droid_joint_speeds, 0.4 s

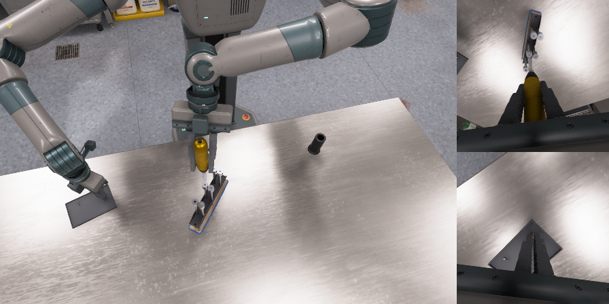R joints 50 74 -76 100 -106 68 -114, 483 -527 15, 0 0 -100, 62 78 0, 5. L joints 102 -2 -99 94 -103 75 -100, 601 -184 297, 39 -14 -91, 34 94 0, 33. Torso joints 748. Camera 922 -217 922, -48 15 -87, 25 97 3

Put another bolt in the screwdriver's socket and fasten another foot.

[-0.01, 0.01, 0.00, 0.02, -0.01, 0.00, 0.02, 0.94, 0.00, 0.00, 0.00, 0.00, 0.00, 0.00, 0.00, 1.00, 0.000]
